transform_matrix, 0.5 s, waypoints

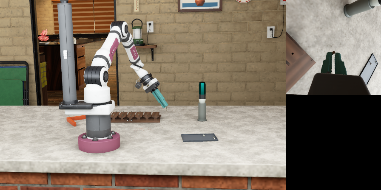R 403 -248 90, -15 -57 -81, -57 -62 54, 6. Camera -1460 -347 487, 98 11 -18, 11 -99 -2
matrix: 0.808 -0.569 -0.153 0.403 -0.543 -0.617 -0.570 -0.248 0.230 0.544 -0.807 0.090; gripper: 0.006

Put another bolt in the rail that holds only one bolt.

matrix: 0.612 -0.787 0.078 0.479 -0.580 -0.513 -0.633 -0.171 0.538 0.342 -0.770 0.082; gripper: 0.000
